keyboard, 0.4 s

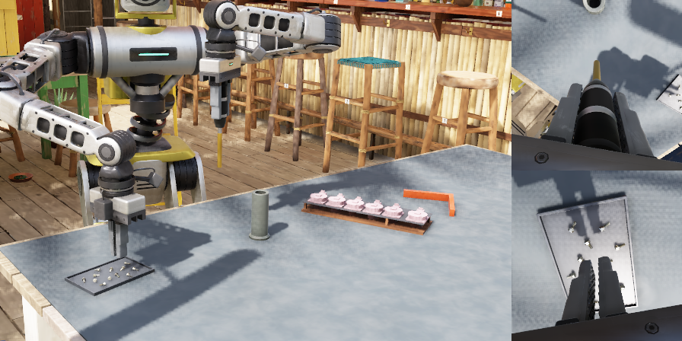R -258 536 1223, 0 100 0, 78 0 -62, 6. L -71 300 1448, 0 100 0, -39 0 -92, 30. Base. Camera 589, 1 29 96, 100 -2 0

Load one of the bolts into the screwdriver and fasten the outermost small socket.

R> f10 w4 q15 z2 L> x30
